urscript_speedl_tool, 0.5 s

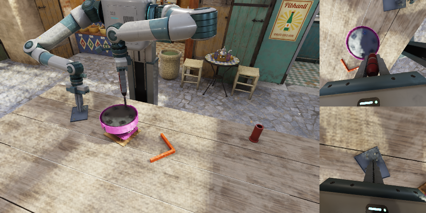R -486 680 889, -6 98 -19, 95 0 -30, 3. L -170 448 765, 0 100 1, -27 -1 96, 30. Base. Camera 698, 1 59 81, 100 -2 0

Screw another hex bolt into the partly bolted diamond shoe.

speedl(in_tool([-0.017, 0.014, -0.047, -0.19, 0.03, 0.23]), a=5) # right
rq_move(244) # right
speedl(in_tool([-0.002, -0.001, 0.003, 0.00, 0.00, 0.00]), a=5) # left
rq_move(216) # left
set_base([0.000, 0.000, 0.000])
